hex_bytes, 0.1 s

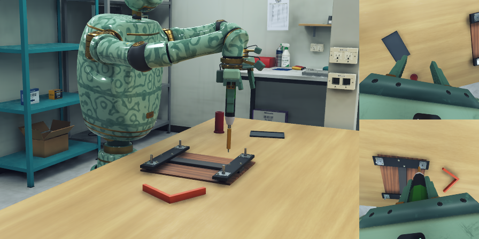R 158 268 1523, 0 100 1, -10 1 -99, 30. L 284 280 2108, 19 95 -25, -78 -1 -63, 60. Base. Camera 502, 0 20 98, 100 -2 0

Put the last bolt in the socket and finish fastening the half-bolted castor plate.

80481C874800800800FED75077B77880472980273A800800800
